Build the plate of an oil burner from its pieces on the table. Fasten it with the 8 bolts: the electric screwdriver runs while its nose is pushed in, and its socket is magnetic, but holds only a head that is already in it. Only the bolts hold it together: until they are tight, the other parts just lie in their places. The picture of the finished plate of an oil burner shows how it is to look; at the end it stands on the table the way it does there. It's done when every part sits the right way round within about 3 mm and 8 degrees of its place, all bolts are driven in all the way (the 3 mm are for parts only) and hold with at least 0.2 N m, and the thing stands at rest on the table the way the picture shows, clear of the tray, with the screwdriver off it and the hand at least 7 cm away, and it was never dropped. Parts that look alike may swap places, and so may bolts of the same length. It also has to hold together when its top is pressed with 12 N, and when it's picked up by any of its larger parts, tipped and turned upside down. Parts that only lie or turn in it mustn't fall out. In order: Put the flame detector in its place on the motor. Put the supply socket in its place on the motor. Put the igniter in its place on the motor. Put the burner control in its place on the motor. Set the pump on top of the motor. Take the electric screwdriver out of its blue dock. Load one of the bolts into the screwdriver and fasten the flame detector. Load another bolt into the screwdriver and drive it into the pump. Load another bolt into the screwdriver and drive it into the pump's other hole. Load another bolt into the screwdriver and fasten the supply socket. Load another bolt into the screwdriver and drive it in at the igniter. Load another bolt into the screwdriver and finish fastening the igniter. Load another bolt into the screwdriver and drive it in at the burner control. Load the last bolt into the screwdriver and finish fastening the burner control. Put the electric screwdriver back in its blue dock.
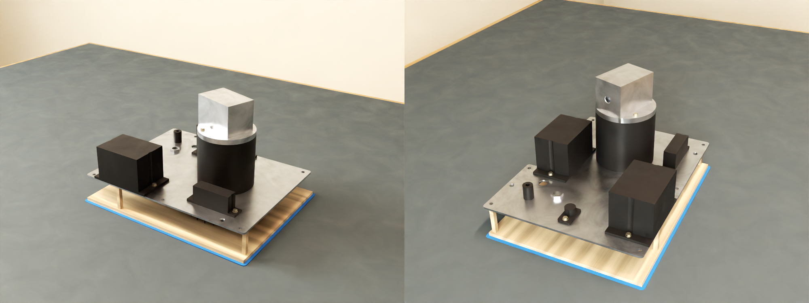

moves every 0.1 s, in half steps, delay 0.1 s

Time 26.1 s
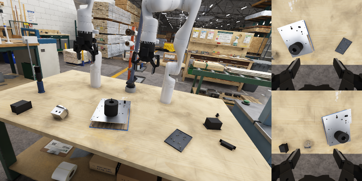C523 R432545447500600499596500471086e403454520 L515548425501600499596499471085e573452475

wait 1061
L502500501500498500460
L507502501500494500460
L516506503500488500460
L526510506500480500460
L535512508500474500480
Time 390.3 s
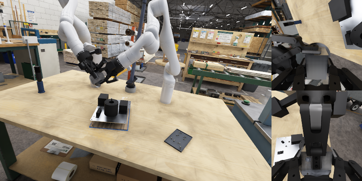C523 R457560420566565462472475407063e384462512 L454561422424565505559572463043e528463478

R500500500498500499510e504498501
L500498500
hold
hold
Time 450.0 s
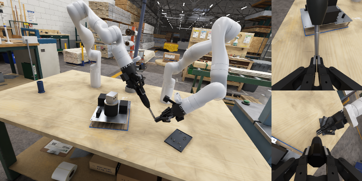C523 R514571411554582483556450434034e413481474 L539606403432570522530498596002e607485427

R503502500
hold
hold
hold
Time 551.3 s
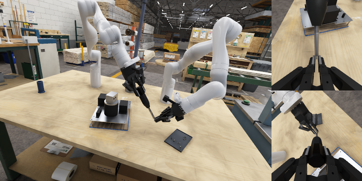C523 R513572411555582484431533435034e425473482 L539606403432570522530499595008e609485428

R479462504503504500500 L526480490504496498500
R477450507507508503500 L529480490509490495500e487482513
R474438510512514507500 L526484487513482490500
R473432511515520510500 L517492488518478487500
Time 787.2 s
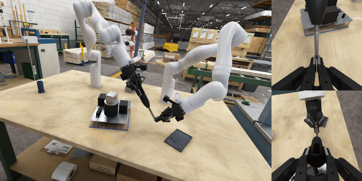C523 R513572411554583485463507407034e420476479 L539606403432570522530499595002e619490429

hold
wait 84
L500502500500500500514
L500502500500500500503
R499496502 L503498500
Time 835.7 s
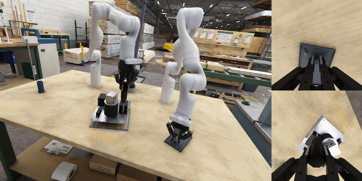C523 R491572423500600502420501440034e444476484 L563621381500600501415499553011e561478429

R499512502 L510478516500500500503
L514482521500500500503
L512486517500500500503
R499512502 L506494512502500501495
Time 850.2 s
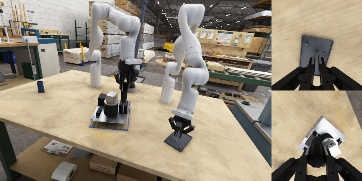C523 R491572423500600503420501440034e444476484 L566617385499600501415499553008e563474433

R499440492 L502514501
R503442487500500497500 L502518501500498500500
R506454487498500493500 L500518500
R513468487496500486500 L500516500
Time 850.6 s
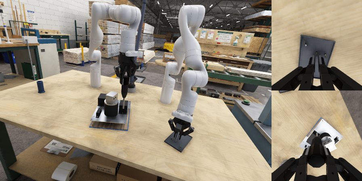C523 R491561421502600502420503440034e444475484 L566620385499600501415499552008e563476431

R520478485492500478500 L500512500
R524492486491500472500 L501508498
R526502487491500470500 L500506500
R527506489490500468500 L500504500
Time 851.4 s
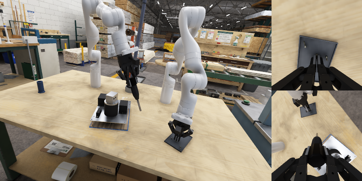C523 R503563416541591490427526437034e427469488 L566622385499600501415499552002e563477430

R526518490492500475500
R525520492494500479500 L500498500
R523522490496502486500 L501504498
R519520492498502493500
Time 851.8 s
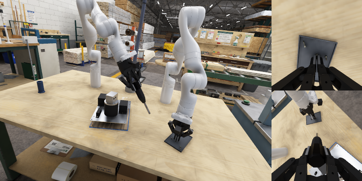C523 R508567413554583485430533436034e422471485 L566622385499600501415499552002e563477430

R517518498
R510508498
hold
hold
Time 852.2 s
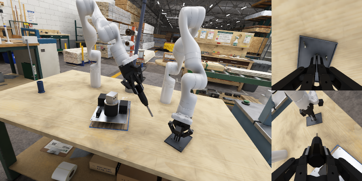C523 R510570413554583485431534436034e423472483 L566622385499600501415499552002e563477430

R500498500
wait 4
R500498500500500497500
hold
hold
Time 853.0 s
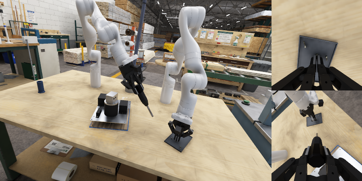C523 R510570413555582485431534436034e422472483 L566622385499600501415499552002e563477430

hold
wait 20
L499496502
L499484502
L496474502500506503500
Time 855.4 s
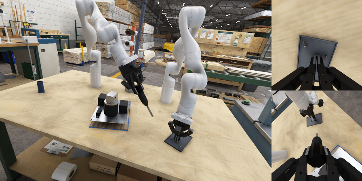C523 R510570413555582485431534436034e422472483 L566621386499600501415499552002e563476431

L493472505502514507500
L487480510503520513500
L483486512503528518500
L482490513504532521500e550498499
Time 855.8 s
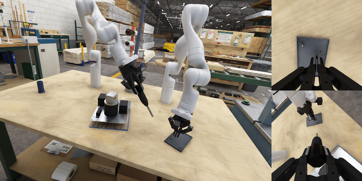C523 R510570413555582485431534436034e422472483 L563616388491600504424491564002e570473433

L481492511502532523500
L480496512501530521500
L482498513501530521500
L480498515500532523500
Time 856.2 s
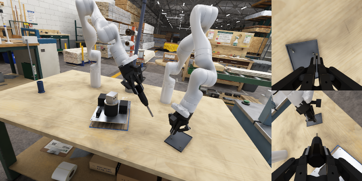C523 R510570413555582485431534436034e422472483 L558615390478597508443480580002e581474432

L482496513497532523500
L480498515497530523500
L480496515497530523500
L480496515496530525500
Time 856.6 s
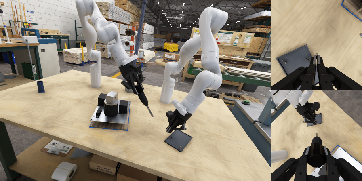C523 R510570413555582485431534436034e422472483 L554614393464593513468475591002e593477431

L482496513493528525500
L480498515493528525500
L480498515491528524500
L482498513490526525500
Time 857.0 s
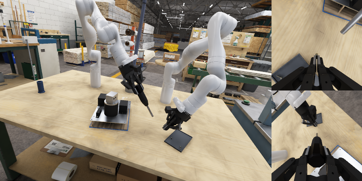C523 R510570413555582485431534436034e422472483 L549613397452586516493478597002e605482430

L482496513490526525500
L482494513489526527500
L480494515487526526500
L482492513487522526500
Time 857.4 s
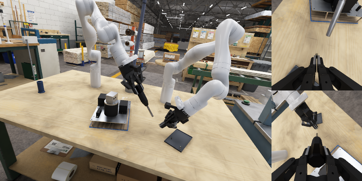C523 R510570413555582485431534436034e422472483 L545612400440578520516487598002e617489429

L479490514488520524500
L478486511491516518500
L478480511493512512500
L482480509495506506500
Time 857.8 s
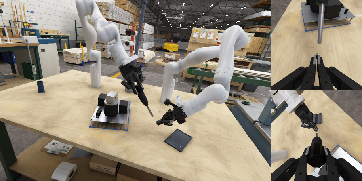C523 R510570413555582485431534436034e422472483 L541609402432570522529498596002e624494429

L488482506497502503500
L492488504
hold
hold
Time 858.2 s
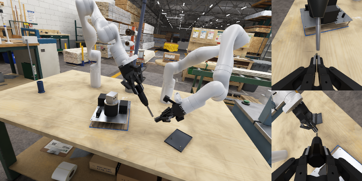C523 R510570413555582485431534436034e422472483 L539606403432570522530499595002e624492430

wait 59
R501498498
R505500497
R508502493
R507502495 L500498500
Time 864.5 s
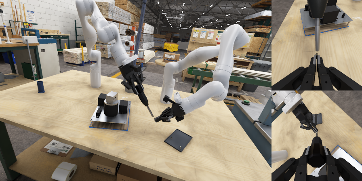C523 R511571412555582485431534436034e423473482 L539606403432570522530499595002e624492430

R505500497
hold
R501500498
hold
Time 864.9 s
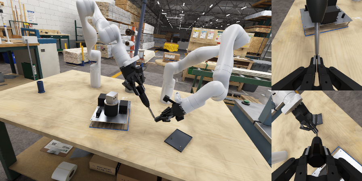C523 R512571412555582485431534436034e423473482 L539606403432570522530499595002e624492430

R500500500
R502500501
hold
R502500501
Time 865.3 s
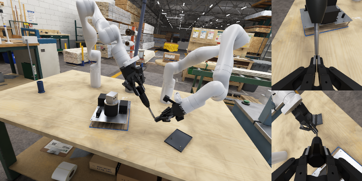C523 R512571411555582484431534436034e423473482 L539606403432570522530499595002e624492430

R500500503
R499500502
R497502500500498500500
R497500497
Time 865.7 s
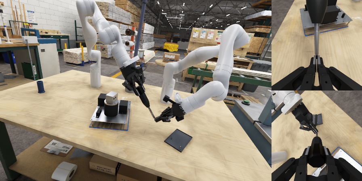C523 R512572412555582484431534436034e423473482 L539606403432570522530499595002e624492430

R500500497
R503498497
R504498498
R504498501
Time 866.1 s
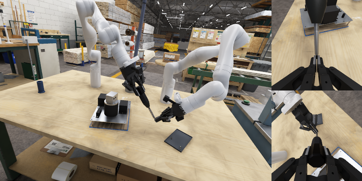C523 R513571411555582485431534436034e424474481 L539606403432570522530499595002e624492430

R503498503
R502500504
hold
R499502502
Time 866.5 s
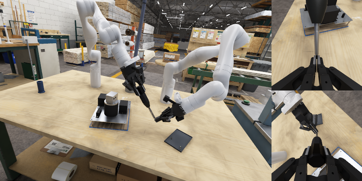C523 R513571412555582484431534436034e424473482 L539606403432570522530499595002e624492430

R500500500 L498498499
R501500498496492502500
R501500498483474505500
R503500500472460509500
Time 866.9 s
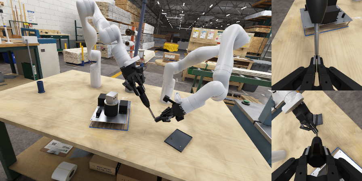C523 R513571411555582484436528428034e423474481 L539606403432570522530499595002e624492430

R500500500470454509500
R500498500470452509500
R500498500470452509500
R500498500470452509500
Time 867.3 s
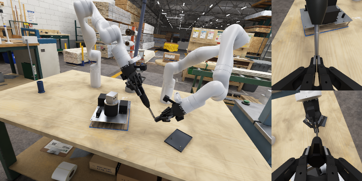C523 R513571411554583484465505406034e420475479 L539606403432570522530499595002e624492430

R500498500470452509500
R500500500470452509500
R500498500470452509500e491508492
R500498500470452509500 L500500500
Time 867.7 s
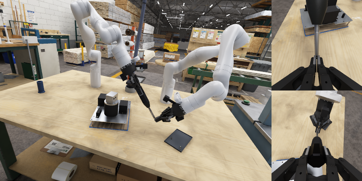C523 R513571411554583483501480402034e417477477 L539606403432570522530499595002e624492430

R502498501470454509500
R502498501468454510500
R500498500468452510500
R498500499477458507500
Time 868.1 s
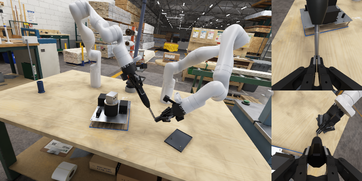C523 R514571412553583482536459416034e415479476 L539606403432570522530499595002e624492430

R498500499487478503500
R502500501
R503500503
hold
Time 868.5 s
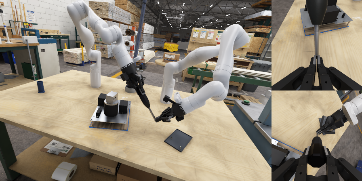C523 R514571412553583482545455423034e414480475 L539606403432570522530499595001e624492430

R500498500
hold
hold
hold
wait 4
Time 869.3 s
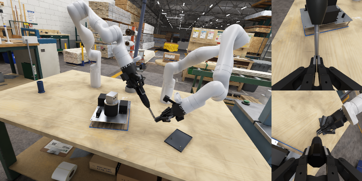C523 R514571412553583483545455423034e414480475 L539606403432570522530499595001e624492430

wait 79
L500500500500500500514
L500500500500500500503
R499496502 L501498498
R492484501 L510490498
R485472509500498500500 L519482492
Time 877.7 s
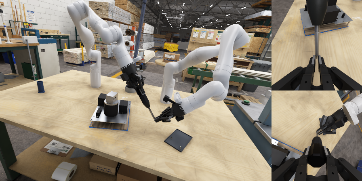C523 R514571412553583483545455423034e413479475 L539606403432570522530499595008e624492431

R475462521501498506500 L530482488498500493500
R471454536500496513500 L534488484494502485500
R465450556501492521500 L532496480492502475500
R459448570503490528500 L533508478489502466500
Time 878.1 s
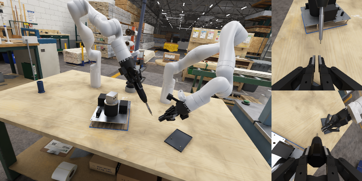C523 R508563418548587485550459424034e413472483 L545603400437575520531500595008e619485434

R459446580503488531500 L530512478486502463500
R459448583504486534500 L529516480486502463514
R462454579504486534500 L528516479487502462500
R465460572505488532500 L528516479487502462500
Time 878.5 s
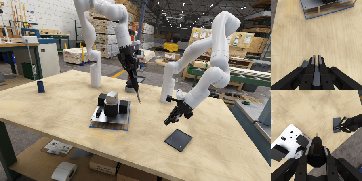C523 R499552435527596491565474428034e418464496 L552606396460591513532500595008e604476436

R469474560507488529500 L528518479487504462500
R475488544506488525500 L526520480489504463500
R483510525505490522500 L522518482489502466500
R491532511506494518500 L520518485491502470500
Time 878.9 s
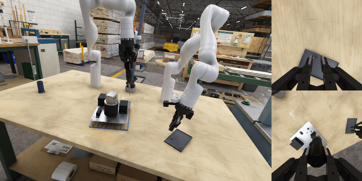C523 R493548447508600496574491434034e424463498 L558610391485599506534499594022e587472436

R496560499504496514500 L514522489493502477500
R496572492502496510500 L509524492493502484500
R499566492 L505524497
R498550493 L502518501498500496500
